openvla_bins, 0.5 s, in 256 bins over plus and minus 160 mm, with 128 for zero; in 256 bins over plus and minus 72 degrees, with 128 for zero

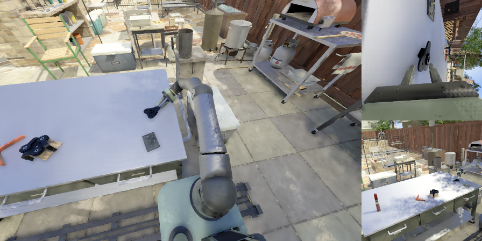R -151 -109 873, -70 71 1, -36 -34 -87, 36. Base. Head -13 52. Camera 651, 0 -62 -78

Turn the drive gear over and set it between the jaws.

119 135 123 128 128 128 75 128 128 128 128 128
